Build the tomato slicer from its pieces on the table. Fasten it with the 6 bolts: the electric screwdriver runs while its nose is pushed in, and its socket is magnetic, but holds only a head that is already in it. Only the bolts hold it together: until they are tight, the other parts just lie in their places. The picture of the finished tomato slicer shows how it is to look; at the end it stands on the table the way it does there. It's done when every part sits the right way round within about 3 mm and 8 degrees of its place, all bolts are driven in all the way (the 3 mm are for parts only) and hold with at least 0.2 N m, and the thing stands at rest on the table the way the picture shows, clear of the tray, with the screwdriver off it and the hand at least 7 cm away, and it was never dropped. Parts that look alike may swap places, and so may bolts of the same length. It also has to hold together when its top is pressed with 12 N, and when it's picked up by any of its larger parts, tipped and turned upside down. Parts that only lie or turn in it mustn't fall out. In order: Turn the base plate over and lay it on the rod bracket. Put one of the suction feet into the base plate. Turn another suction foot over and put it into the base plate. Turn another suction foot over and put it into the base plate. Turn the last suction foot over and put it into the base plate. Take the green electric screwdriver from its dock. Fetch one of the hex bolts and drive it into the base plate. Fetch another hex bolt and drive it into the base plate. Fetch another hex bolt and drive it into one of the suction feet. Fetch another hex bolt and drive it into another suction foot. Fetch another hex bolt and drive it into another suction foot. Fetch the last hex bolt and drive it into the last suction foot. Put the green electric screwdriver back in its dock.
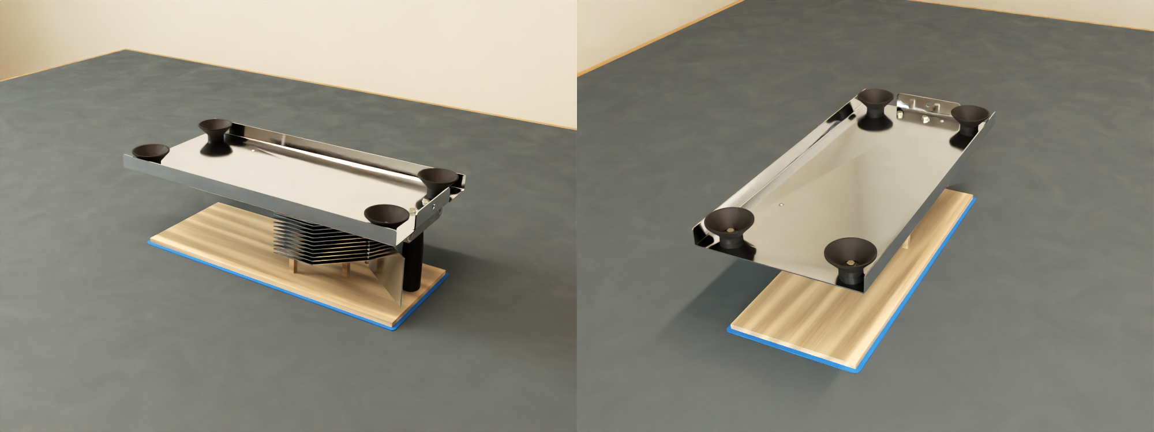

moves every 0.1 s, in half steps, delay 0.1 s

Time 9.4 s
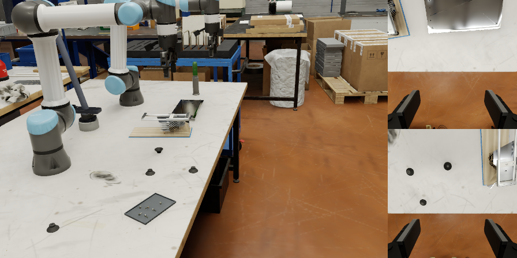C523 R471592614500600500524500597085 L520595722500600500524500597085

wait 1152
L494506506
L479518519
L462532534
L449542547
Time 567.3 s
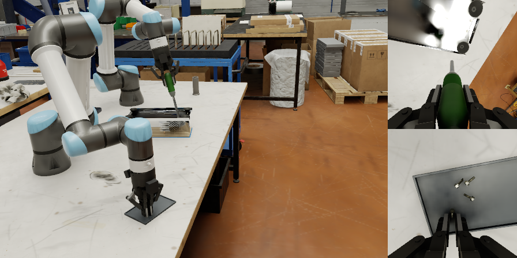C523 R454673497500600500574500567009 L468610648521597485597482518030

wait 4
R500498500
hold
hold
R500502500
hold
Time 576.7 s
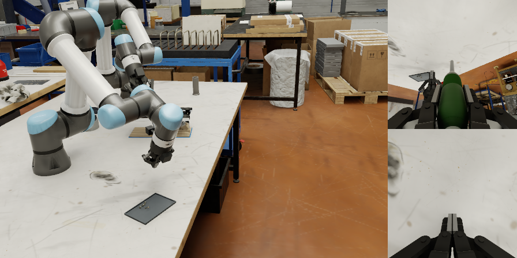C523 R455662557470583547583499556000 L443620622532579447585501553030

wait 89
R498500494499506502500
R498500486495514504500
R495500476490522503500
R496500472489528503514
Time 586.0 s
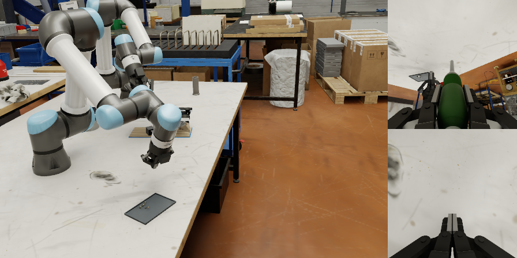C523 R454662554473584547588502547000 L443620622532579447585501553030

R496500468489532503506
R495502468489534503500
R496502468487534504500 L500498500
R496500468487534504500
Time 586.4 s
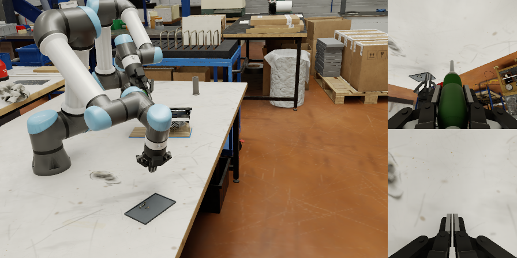C523 R454662547482588545597508523002 L443620622532579447585501553030

R495500468489534505500
R496500466489534505505
R496500466487534504500
R496500466487534504500
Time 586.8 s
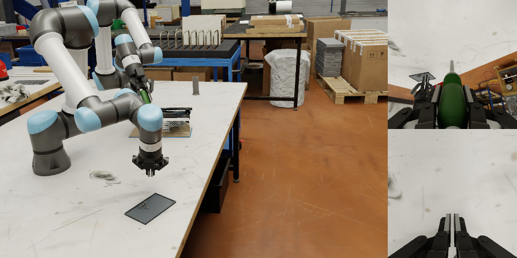C523 R453662539490591540599513496004 L443620622532579447585501553030

R497500470487532504500
R495500468487532504504
R495500468487534504500
R496500468489534505500
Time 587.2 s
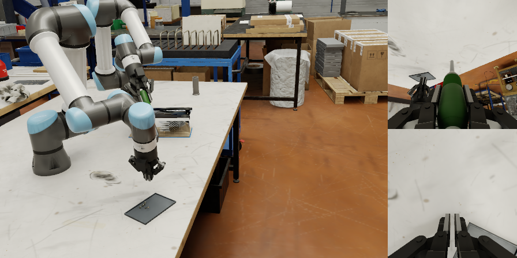C523 R452662532496594534594515470006 L443620622532579447585501553030

R496500466487534504500
R496502466487534504500
R496502468489532503500
R494502466489532505503
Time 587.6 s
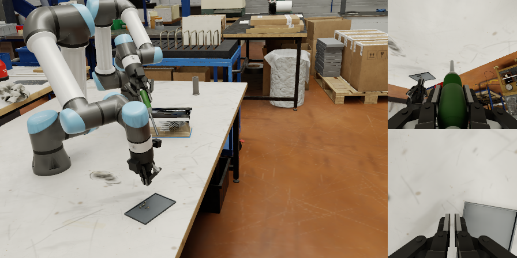C523 R451662525500597526583514446006 L443620622532579447585501553030

R494500466487534506500
R496498466487534504500
R496498468487532504500
R494500466487534504500
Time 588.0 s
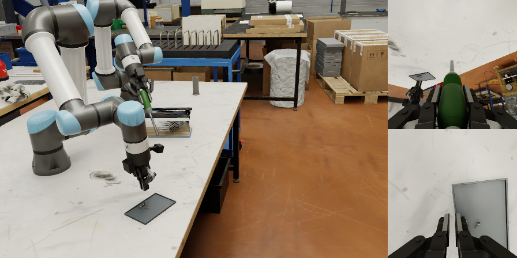C523 R450662517502599516566511426008 L443620622532579447585501553030

R494500466487534504500
R492500467487532504505
R493500469487532506500
R495500470489532505500
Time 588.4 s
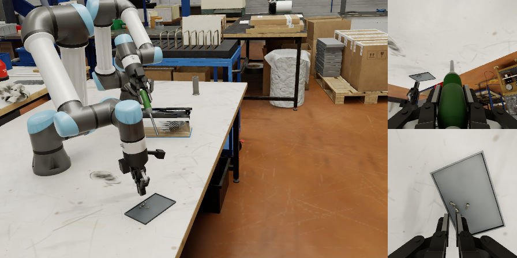C523 R448662510501600506545505411013 L443620622532579447585501553030

R498500473490526503497
R498500480492520502500
R499500490494512502500
hold
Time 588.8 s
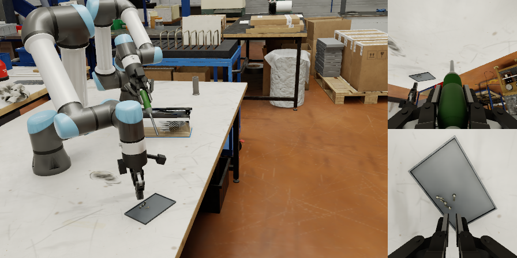C523 R448662506500600501530501405009 L443620622532579447585501553030

R500500500
hold
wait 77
R504504501500504500500
R518520505500514500500
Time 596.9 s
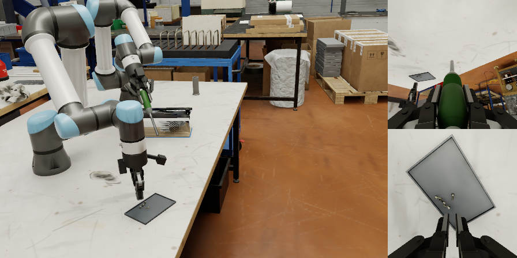C523 R448662506500600500529500404009 L443620622532579447585501553030

R530532508500520500500
R532534509500522500500
R530528508500518500500
R516516504500510500500
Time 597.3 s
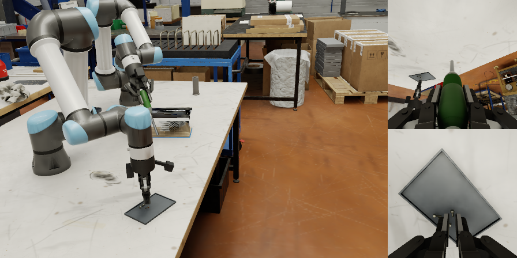C523 R455669507500600501514501401009 L443620622532579447585501553030

hold
hold
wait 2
R500500500
hold
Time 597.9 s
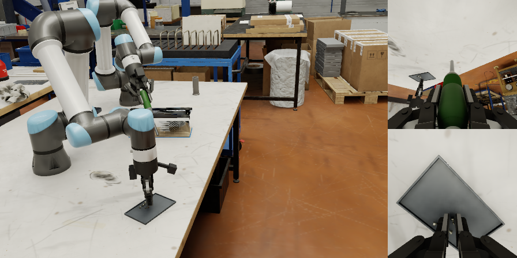C523 R455669507500600501513501401009 L443620622532579447585501553030

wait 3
R500504500500502500500
R499508498500506500500
R499512498500506500500
R501512498
R502510499
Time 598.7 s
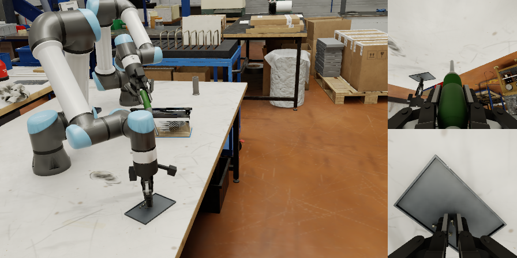C523 R455671507500600501510501400009 L443620622532579447585501553030

R500506500
R500504500
R500504500
hold
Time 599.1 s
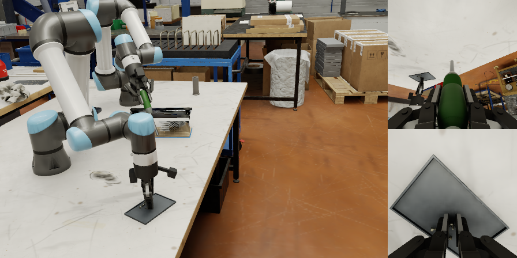C523 R455673507500600501510501400009 L443620622532579447585501553030

hold
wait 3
R500500500500500500497
hold
hold
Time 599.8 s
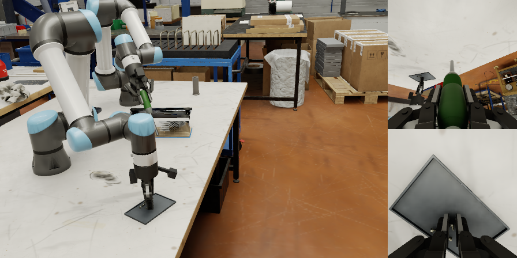C523 R455673507500600501510501400007 L443620622532579447585501553030

hold
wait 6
R504494499
R510486499
R516486497
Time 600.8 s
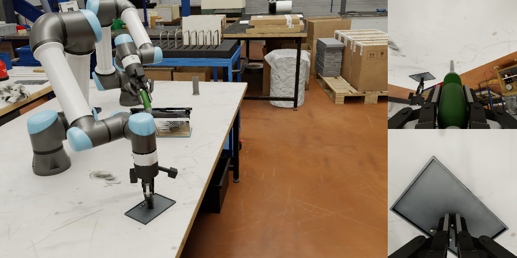C523 R456671507500600500510500400006 L443620622532579447585501553030

R522494496
R521506494
R513514496
R506512498
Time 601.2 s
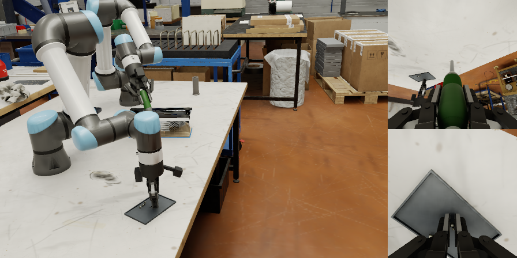C523 R460672506500600501510501400006 L443620622532579447585501553030

hold
hold
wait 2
R500500500500500500504
hold
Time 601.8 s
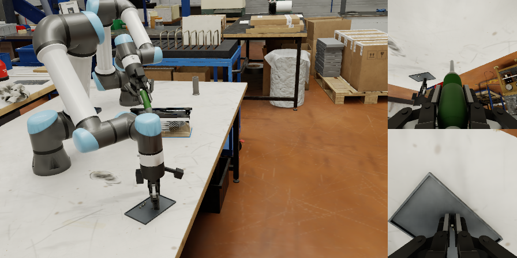C523 R460673506500600501510501400008 L443620622532579447585501553030

hold
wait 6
R499498498
R493488498500494500500
R484480496500486500503
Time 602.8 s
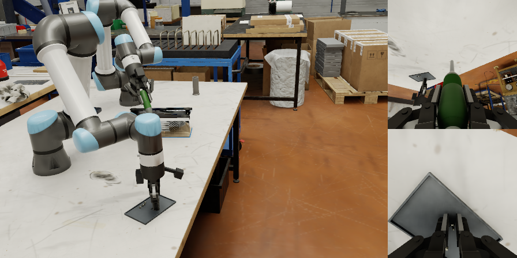C523 R460672506500600501510501401011 L443620622532579447585501553030

R476484497500478500503
R474496496500476500495
R482500497
R496500499500496500500
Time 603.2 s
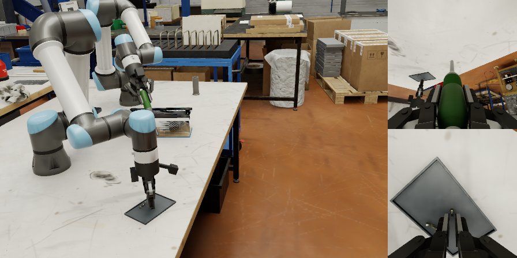C523 R455670505500600500525500403009 L443620622532579447585501553030

hold
R500500500
hold
hold
hold
hold
R500500500
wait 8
R500502500
R500506500
R500510500
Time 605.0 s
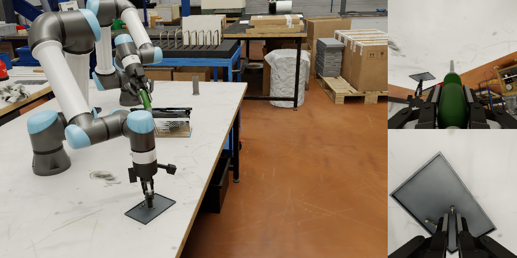C523 R455670505500600500526500403009 L443620622532579447585501553030

R499510498
R499508498
R500506500
R500506500
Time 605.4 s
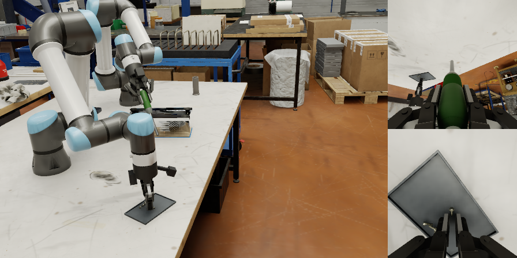C523 R455672505500600500526500403009 L443620622532579447585501553030

hold
R498502501
hold
R500500500
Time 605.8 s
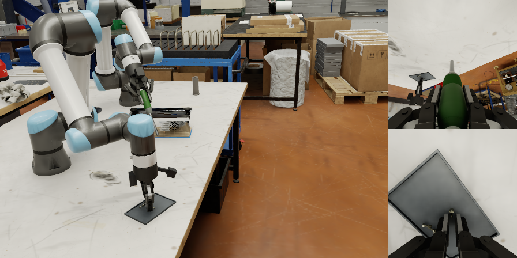C523 R455673505500600500526500403009 L443620622532579447585501553030

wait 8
R500502500
hold
R500500500
hold
hold
R500498500
hold
hold
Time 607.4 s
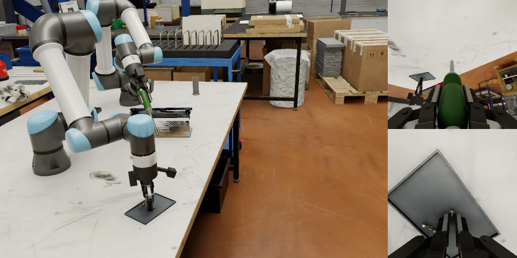C523 R455673505500600500526500403009 L443620622532579447585501553030

hold
hold
hold
hold
R500502500
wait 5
R500500500500500500492
hold
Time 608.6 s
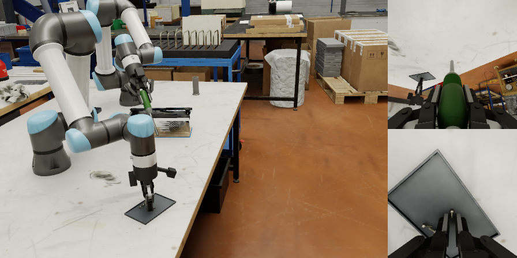C523 R455673505500600500526500403009 L443620622532579447585501553030

hold
hold
hold
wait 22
R499492504 L502500499499502502500
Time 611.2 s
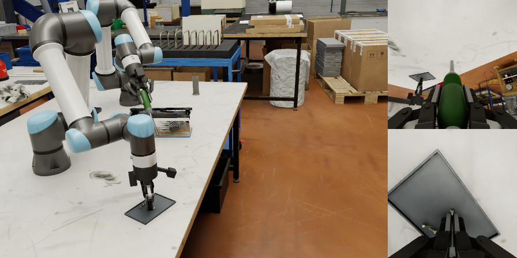C523 R455673505500600500526500403002 L443620622532579447585501553030

R497472511501496498500 L503500497499502509500
R491460526506492492500 L505500496498502513500
R480470552512484486500 L506500494497504518500
R472486573516478483500 L506502494496504520500
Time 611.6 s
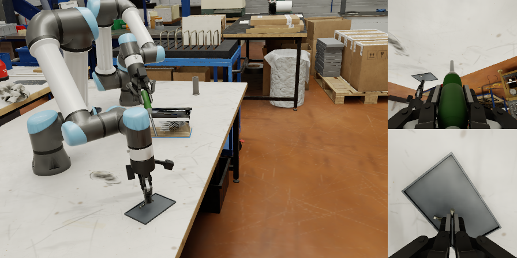C523 R453667511506600505532503405002 L444621621524580446586509551030

R470490587517476480500 L508500493496504522500
R470490587518476478500 L508500493497504524500
R469490585518474478500 L512500492495504525500
R469492583519474480500 L510502493495504525500
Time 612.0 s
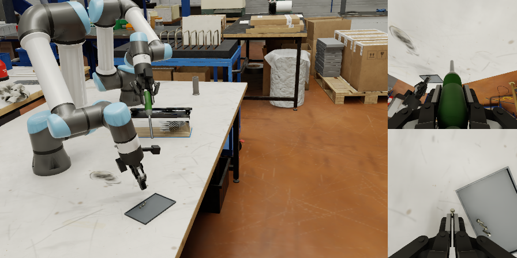C523 R446665530519596519550507414002 L446621619508582443584525548030

R469494583519476480500 L510502493495506525500
R469494585519476480500 L510502493495506525500
R470494587519474480500 L511502495496504526500
R470492588519474480500 L511500495496504526500
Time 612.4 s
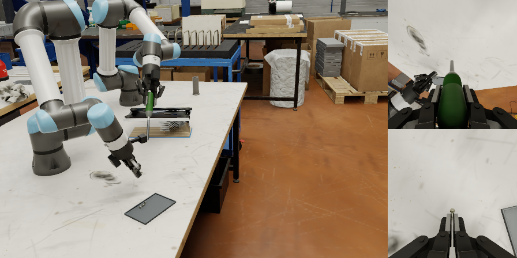C523 R439663548529589535566508426002 L448622617491580440579542544030

R470490587519476480500 L510502493495504525500
R468490587518474478500 L510504493497504524500
R466492588518474478500 L510504491496504522500
R470494587519476480500 L505506490496504520500
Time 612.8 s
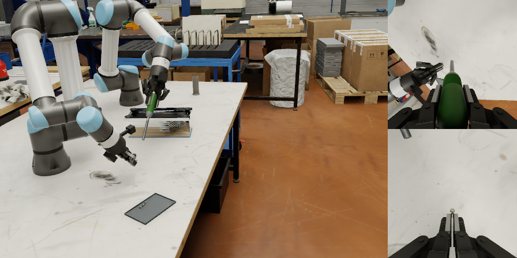C523 R433662565534580549578505438002 L450622616477576439573555541030

R474490579518478482500 L502510487496502516500
R482484566512480486500 L498510486497502511500
R494480550508488491500 L493516485498502507500
R503482530506494498500 L494514487
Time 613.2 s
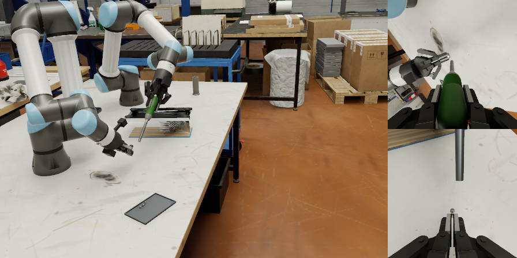C523 R428659581535570562587500450002 L450625613467572438567563538030

R504490513
hold
hold
hold
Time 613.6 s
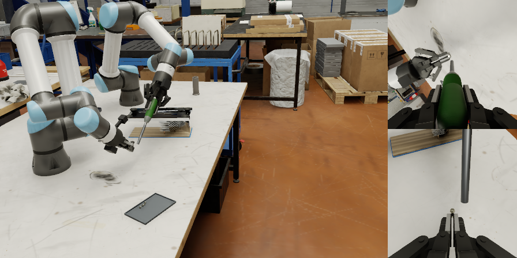C523 R429657584534569564588501452002 L449627612467571438567564538030

L500500500
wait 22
R502498499
R511496497503500497500
R518496497505500496500
R518498497505500496500
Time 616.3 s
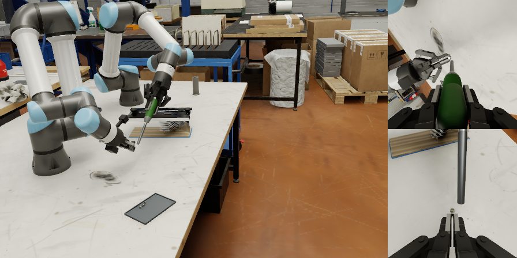C523 R431657583535567565588500452002 L449627612467571438567564538030

R516498497503500497500
R511496501
R505496503
R501496504
